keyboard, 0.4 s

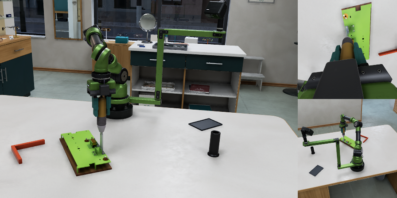R -161 419 1119, 0 100 0, -91 0 -42, 35. Camera 612, 1 31 95, 100 -4 0

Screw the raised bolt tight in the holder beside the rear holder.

> f1 x35
